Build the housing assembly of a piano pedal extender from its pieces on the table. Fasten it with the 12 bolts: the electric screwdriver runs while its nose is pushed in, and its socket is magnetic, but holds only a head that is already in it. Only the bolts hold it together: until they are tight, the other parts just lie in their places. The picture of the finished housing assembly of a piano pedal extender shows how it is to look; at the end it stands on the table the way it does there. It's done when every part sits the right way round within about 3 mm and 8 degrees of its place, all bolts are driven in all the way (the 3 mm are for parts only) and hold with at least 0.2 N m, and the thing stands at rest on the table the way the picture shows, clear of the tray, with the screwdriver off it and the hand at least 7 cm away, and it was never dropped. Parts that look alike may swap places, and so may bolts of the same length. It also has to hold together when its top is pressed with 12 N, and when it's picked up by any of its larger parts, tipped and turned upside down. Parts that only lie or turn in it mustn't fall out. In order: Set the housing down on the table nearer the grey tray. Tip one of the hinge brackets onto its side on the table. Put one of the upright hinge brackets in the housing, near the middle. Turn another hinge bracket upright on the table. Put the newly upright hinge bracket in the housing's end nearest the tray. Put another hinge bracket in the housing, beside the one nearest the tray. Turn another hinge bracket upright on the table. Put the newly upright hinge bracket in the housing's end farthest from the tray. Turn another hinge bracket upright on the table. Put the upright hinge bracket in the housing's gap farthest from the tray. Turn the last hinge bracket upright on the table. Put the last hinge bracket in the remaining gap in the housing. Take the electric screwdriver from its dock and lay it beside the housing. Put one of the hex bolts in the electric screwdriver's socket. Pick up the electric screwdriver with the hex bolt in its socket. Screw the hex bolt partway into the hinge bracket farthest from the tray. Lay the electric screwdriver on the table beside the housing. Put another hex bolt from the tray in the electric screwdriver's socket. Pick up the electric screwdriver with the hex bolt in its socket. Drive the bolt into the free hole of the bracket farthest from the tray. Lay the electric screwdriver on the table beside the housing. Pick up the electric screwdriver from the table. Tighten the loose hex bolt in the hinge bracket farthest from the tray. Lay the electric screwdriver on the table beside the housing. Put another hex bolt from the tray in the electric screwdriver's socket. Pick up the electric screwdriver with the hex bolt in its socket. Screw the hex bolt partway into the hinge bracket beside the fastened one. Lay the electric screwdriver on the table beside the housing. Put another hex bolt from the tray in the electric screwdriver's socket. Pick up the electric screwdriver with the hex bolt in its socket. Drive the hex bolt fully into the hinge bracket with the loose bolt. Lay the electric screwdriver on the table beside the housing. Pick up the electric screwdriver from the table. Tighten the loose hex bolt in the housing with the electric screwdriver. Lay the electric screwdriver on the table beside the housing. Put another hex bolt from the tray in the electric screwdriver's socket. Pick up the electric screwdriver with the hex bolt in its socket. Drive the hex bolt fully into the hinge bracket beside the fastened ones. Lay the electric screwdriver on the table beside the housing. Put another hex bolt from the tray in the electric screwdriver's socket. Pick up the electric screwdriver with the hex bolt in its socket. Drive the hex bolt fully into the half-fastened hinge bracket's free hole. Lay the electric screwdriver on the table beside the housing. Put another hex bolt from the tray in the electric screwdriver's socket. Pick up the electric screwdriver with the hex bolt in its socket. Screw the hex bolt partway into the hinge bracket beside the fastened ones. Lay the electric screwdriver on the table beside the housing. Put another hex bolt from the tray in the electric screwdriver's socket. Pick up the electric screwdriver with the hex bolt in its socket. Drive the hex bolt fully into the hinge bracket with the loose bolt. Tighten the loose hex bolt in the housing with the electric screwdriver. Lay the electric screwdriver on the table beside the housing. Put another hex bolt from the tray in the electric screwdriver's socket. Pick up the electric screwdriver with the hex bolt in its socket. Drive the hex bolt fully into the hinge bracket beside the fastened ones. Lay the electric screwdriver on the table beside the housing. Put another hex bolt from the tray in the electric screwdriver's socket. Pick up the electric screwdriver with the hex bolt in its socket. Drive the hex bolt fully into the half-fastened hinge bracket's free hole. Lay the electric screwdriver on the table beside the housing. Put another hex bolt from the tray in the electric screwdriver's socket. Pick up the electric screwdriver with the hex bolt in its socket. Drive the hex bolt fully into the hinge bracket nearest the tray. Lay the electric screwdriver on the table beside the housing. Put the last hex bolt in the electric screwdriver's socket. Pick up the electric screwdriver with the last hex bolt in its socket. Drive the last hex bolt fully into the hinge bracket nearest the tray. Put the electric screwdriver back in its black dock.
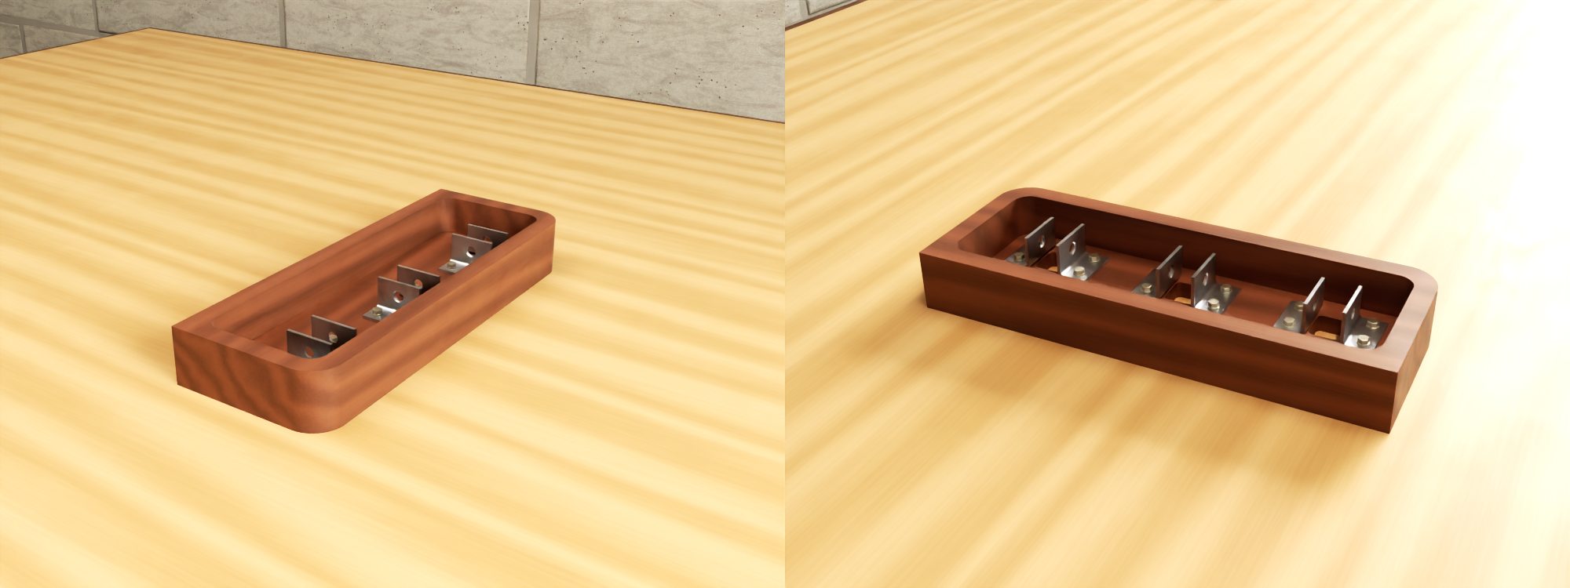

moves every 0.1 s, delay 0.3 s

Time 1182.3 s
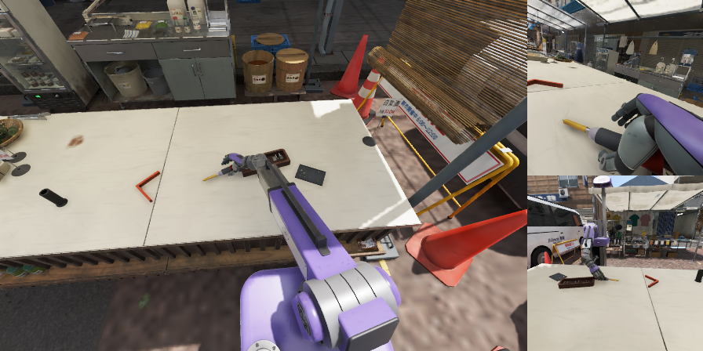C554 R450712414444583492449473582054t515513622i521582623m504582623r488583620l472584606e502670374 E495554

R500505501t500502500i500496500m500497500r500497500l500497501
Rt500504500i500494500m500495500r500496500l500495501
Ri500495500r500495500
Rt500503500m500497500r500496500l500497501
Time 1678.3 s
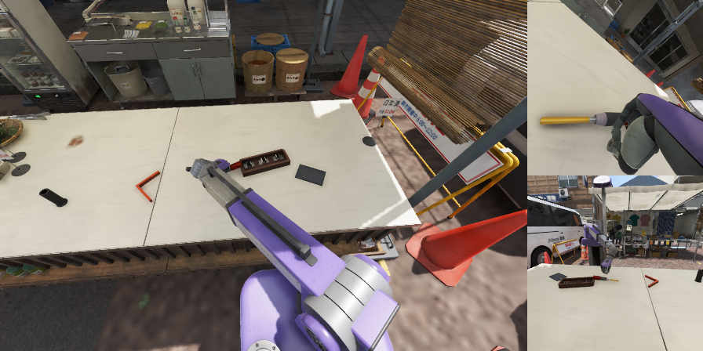C554 R442711404509600504525494597000t518543602i520554602m507533574r492530568l483531560e452655356 E495554

R457517495501479501500
R466519498500484502500
R478520499500489502500
R487519499500493501500
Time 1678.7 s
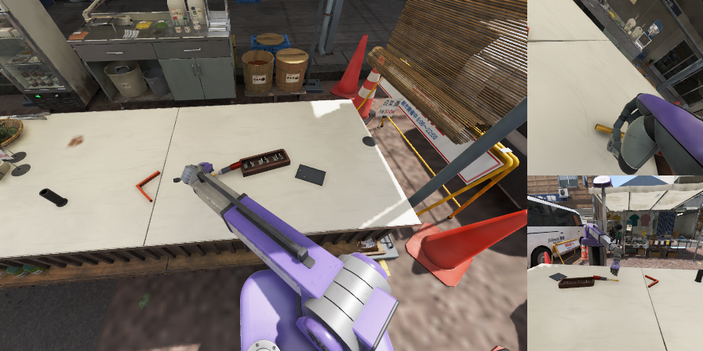C554 R422715402508599508490493599000t518543602i520554602m507533574r492530568l483531560e443659353 E495554

R496513499500496501500
hold
hold
hold
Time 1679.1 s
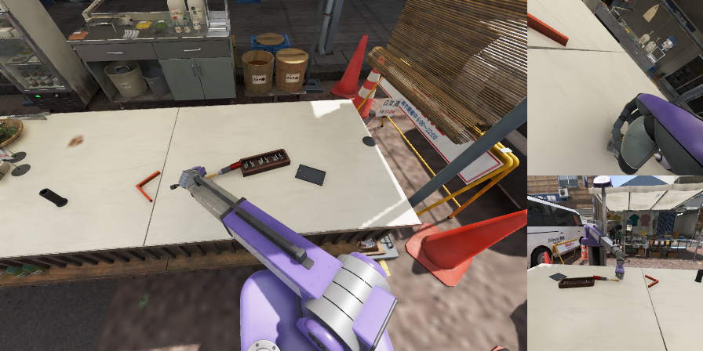C554 R414723401506599509476492597000t518543602i520554602m507533574r492530568l483531560e438666354 E495554

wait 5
Ri500498499
R503500502
R506501506
R508502506
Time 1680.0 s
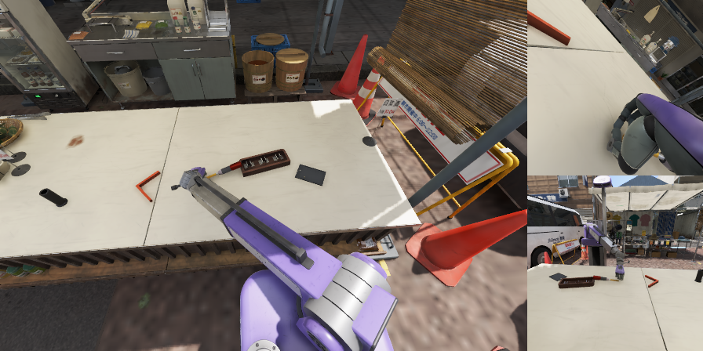C554 R414724401505599509475492597000t518543602i520554602m507533574r492530568l483531560e439667354 E495554

R507503504
hold
hold
R501498499
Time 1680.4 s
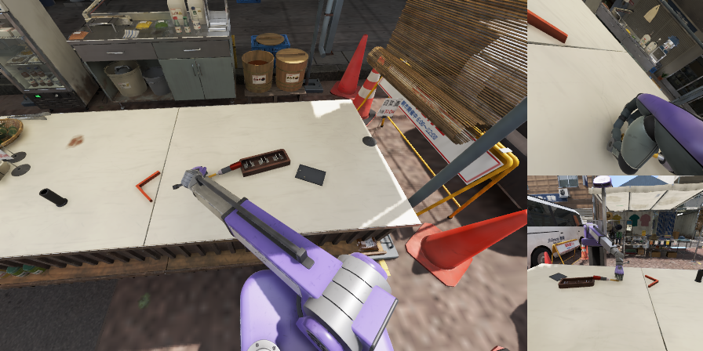C554 R415724403505599509475492597000t518543602i520554602m507533574r492530568l483531560e440668355 E495554

hold
hold
R501499500
R501500500
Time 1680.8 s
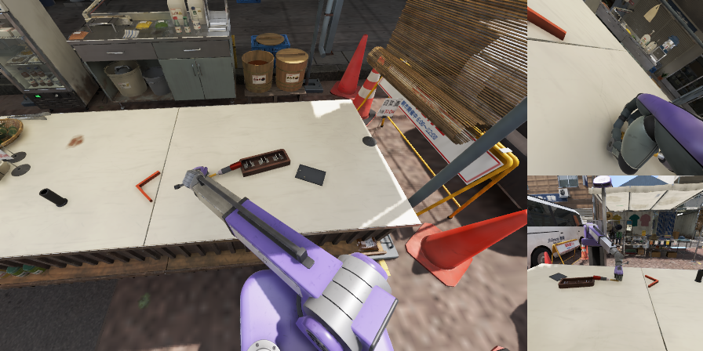C554 R416725403505599509475492597000t518543602i520554602m507533574r492530568l483531560e441668356 E495554

R503500501
R504500501
hold
R502499500500499500500
hold
R501499501500497500500
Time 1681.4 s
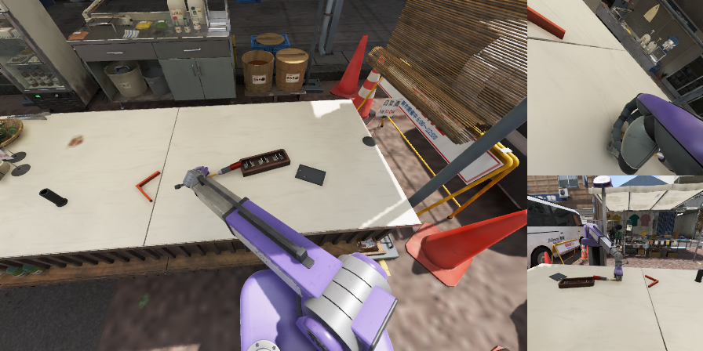C554 R417725403505599509476492597000t518543602i520554602m507533574r492530568l483531560e441668356 E495554

R501499501500495500500
R502499501501493500500
R502499499502492500500
R502499499503492500500
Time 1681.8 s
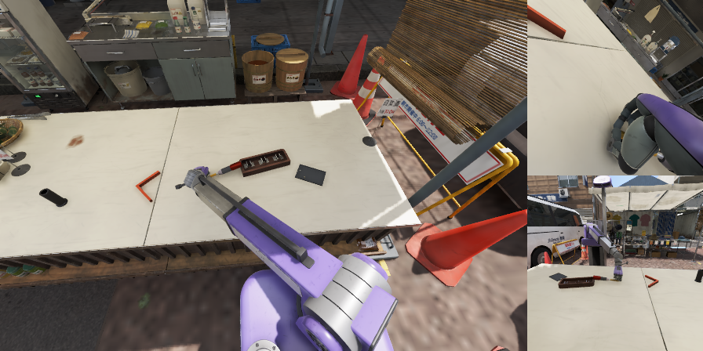C554 R417725404505599509474493596000t518543602i520554602m507533574r492530568l483531560e442668356 E495554

R502499499503495500500
R502498500503498499500
R501498500502500497500
R501498500500501495500
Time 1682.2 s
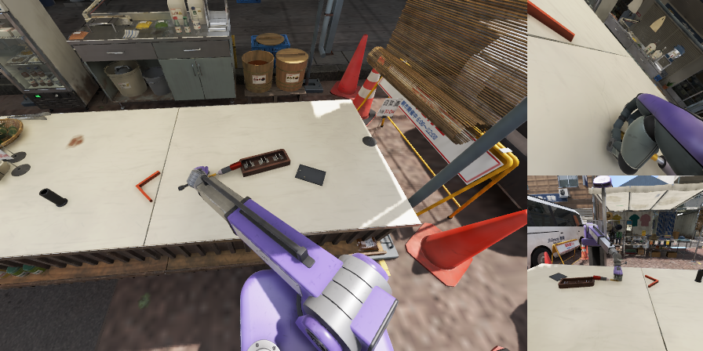C554 R417725404505599512465491593000t518543602i520554602m507533574r492530568l483531560e445669356 E495554

R501500500495503493500
R501500500491504491500
R500499501488504491500
R500498501486503491500
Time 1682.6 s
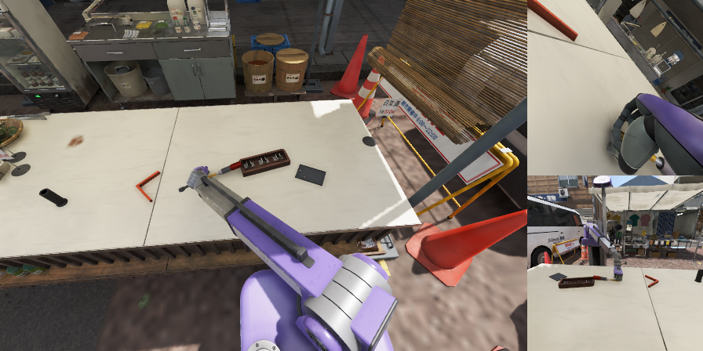C554 R418725404508599514463490592000t518543603i520554602m507533574r492530568l483531560e444669355 E495554

R501498501485503493500
R501498501485503494500
R501498501486504495500
R501498501486504495500
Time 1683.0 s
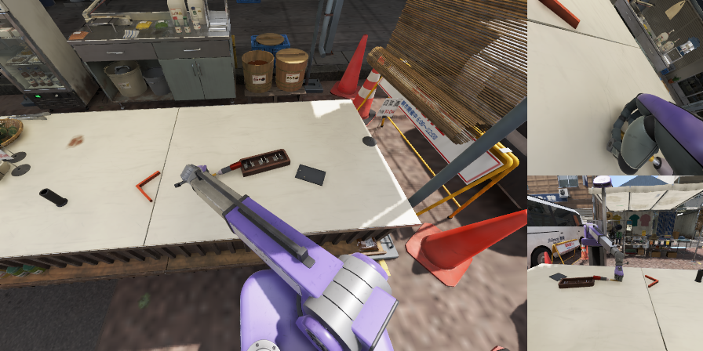C554 R418725404519598500467507594000t518543602i520554602m507533574r492530568l483531560e438665362 E495554

R501499501487503495500
R501499501488503496500
R501499500492502497500
R501499500498501500500t500501500i500499500r500500499l500500501
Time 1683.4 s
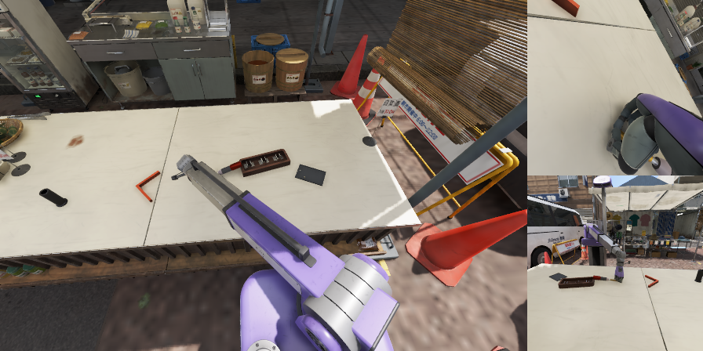C554 R418725403526595481472527592000t518543603i520554602m507533574r492530568l483531560e433662371 E495554

R501499499507499506500t500501500i500499500r500500499l500500501
R501499498512498511500t500499500i500501500r499500500l501500500
R501498497512498512500r499500500l501500500
R501499498509499511500t500498500i500502500r500500499
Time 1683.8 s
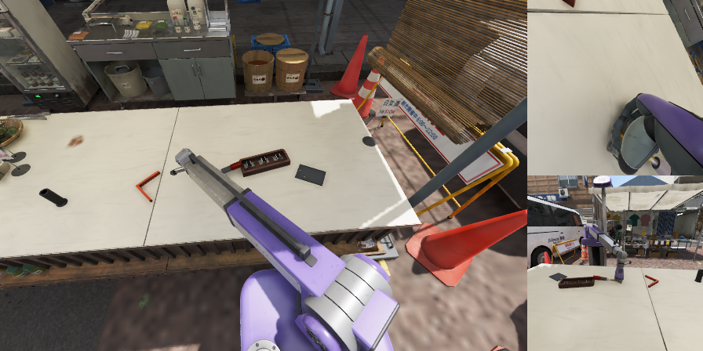C554 R418725403529591470476538590000t518543603i520554602m507533574r492530568l483531560e431661376 E495554

R501499498507499510500t500498500r501500500
R501499498508499510500t500495500i499505501m500501503r500500502l500500502
R501499498511498511500t500495501i499505502m500500506r500500505
R501499498511497510500m500500507r499501507l499501508
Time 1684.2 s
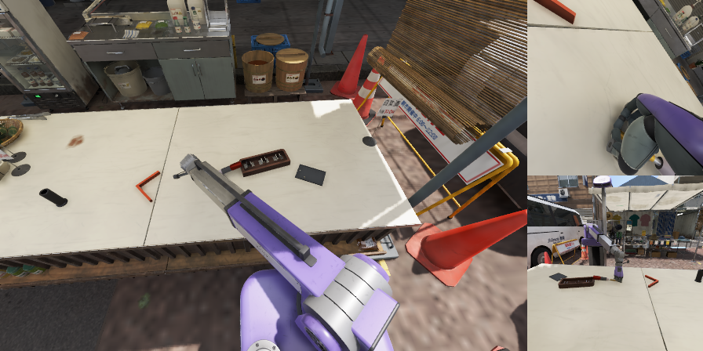C554 R418725403517597483470522593000t518542603i520555602m507533574r491530568l483531559e438662369 E495554

R501499498507498506500t500497501m500500506r499501507
Rm500501503l499501507
R501499500501500501500m499501503r500501502l500501502
R501499500m499501502l500501502
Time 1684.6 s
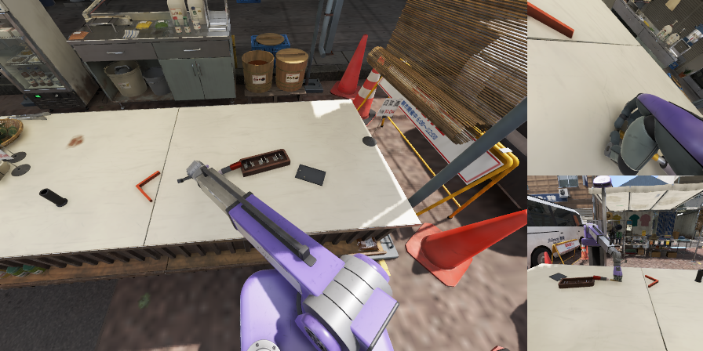C554 R417725403504600495466506594000t518537603i519560604m507533579r492530572l483531562e444665363 E495554

Rm500501502l500500502
Ri500501500m500501502
Rm500502501
Rm500502501
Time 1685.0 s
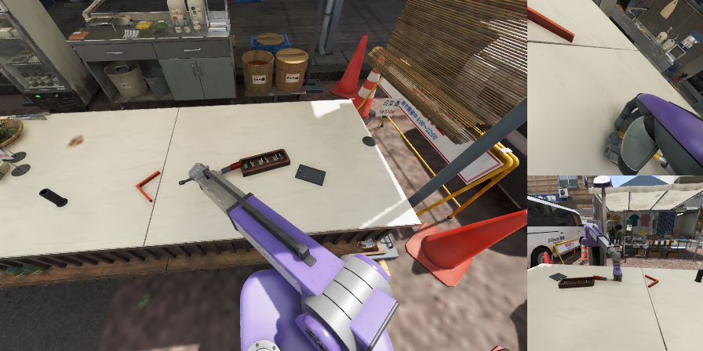C554 R417725403502600498465503594000t518535604i519560604m506534583r491531577l482532568e446666362 E495554

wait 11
R500498499
R500496499
R500492499m500500501
R502486500501500502500r500500501l501501501
R507480501
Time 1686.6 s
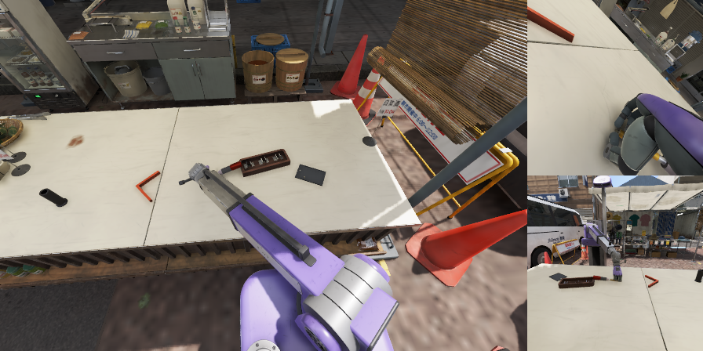C554 R417725403502600498465503594000t518535604i519561604m507536585r491531577l482532570e446666361 E495554

R514476502
R519475504
R523476505
R524479504
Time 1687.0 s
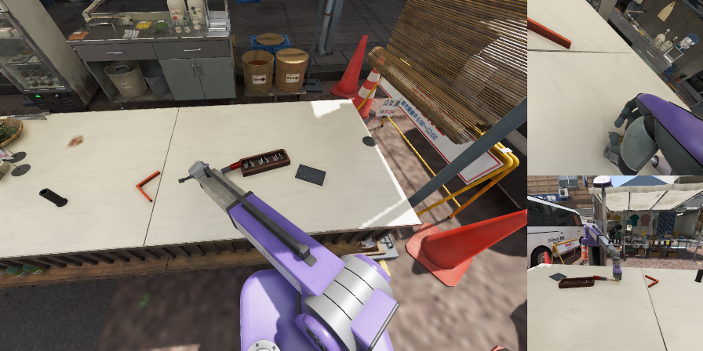C554 R418720403500600499465501594000t518535604i519561604m507536586r491531578l482532570e447662361 E495554

R521484503
R515489503
R508495502
hold
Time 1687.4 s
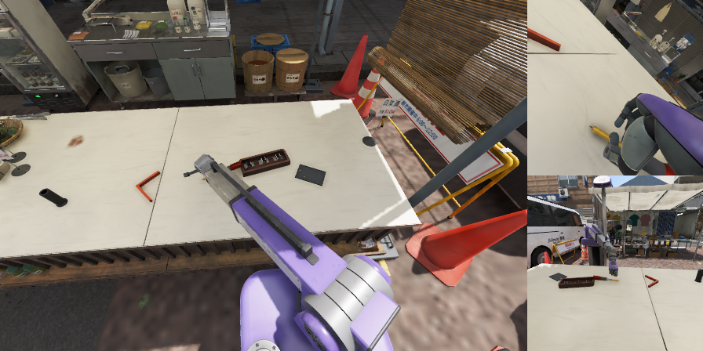C554 R427711405500600499465501594000t518535604i519561604m507536586r491531579l482532570e454655362 E495554

hold
R501499499
hold
hold
hold
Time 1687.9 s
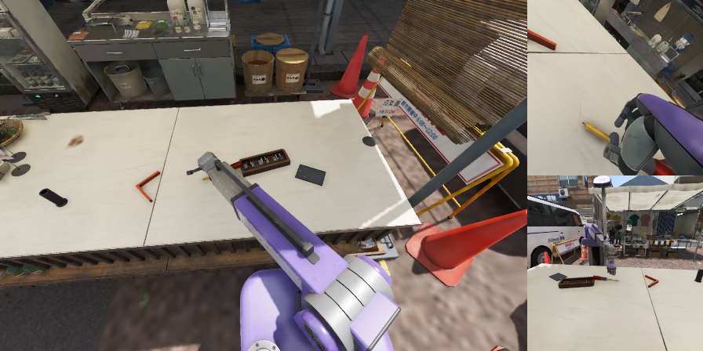C554 R429710406500600499465501594000t518535604i519561604m507536586r491531579l482532570e457653362 E495554

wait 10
Rt500497503i499502503m499502503
Rt500486512i498516514m499509516r499502511l499501503
Rt501472516i499531516m497535533r497516531l497510521
Rt499465515i502534512m496556534r495549542l492535534
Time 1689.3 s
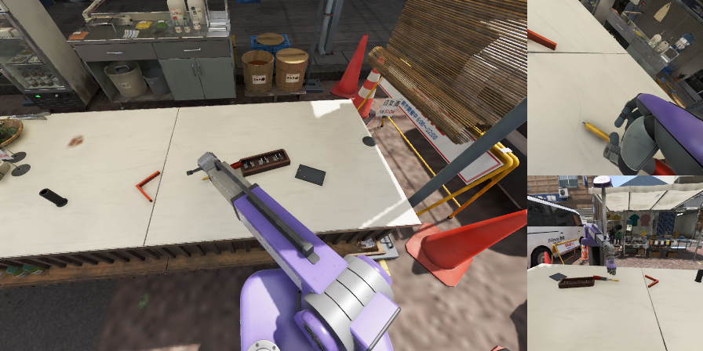C554 R429710406500600499465501594000t518535604i519561604m507536586r491531579l482532570e457653362 E495554

Rt498468508i504527503m498552521r497563531l490560527
Rt497479502m501534506r498557512l494556510
Ri502507498m502520499r501529500l497533497
Ri501503499r501513497l500512496
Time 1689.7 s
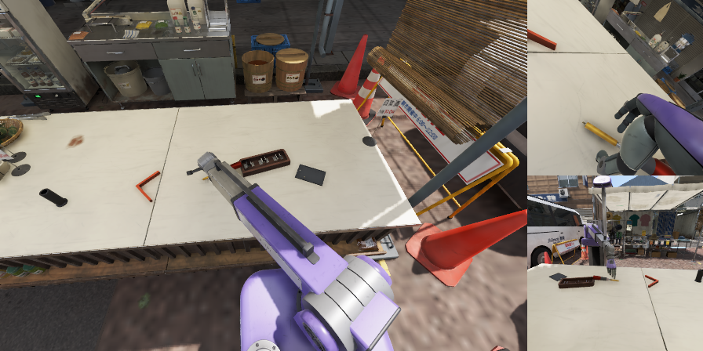C554 R429710406500600499465501594065t518505622i518594621m502577622r487559617l478551598e457653362 E495554

Rr501506498l499508496
Rl499506497
R505497501501499503500t500503500i500497501m500497500r500499499l499500500
R512494503501497507500t500507500i500494502m500493500r500494500l500494503
